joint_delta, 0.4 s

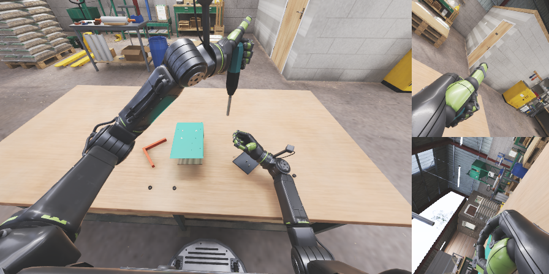R joints 10 12 -2 85 117 -56 7, 495 -91 941, -11 94 33, 99 11 1, 0, tips 18 39 106, 20 51 108, 7 44 67, -10 42 60, -22 40 54. L joints 71 11 -46 106 33 -61 119, 521 -128 1251, 15 -98 -13, -99 -15 1, 0, tips 65 -96 80, 23 -35 66, 5 -34 70, -11 -34 72, -28 -40 76. Torso joints 399. Base. Head 2 47. Camera 103 2 1368, 68 2 -73, 3 -100 0

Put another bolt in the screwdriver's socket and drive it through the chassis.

R501492476470588499458500t500501498i500498499m500500500r500500500l501499499 L524461485481515499499500t500500500i500499495m500498494r500499495l500500498 B500500500
